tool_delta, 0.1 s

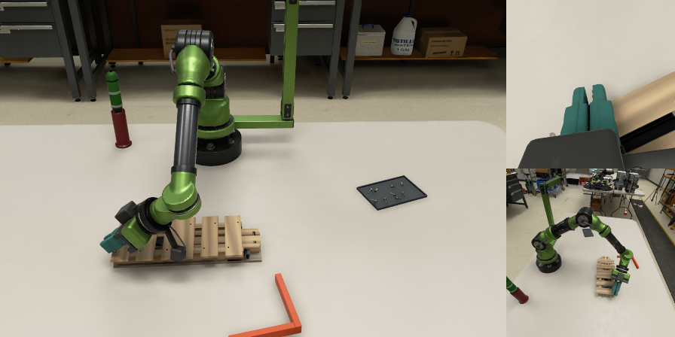R -289 661 713, -74 65 17, 23 0 97, 6. Camera 723, 0 56 83, 100 0 0

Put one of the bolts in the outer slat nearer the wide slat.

R496501500500512499499
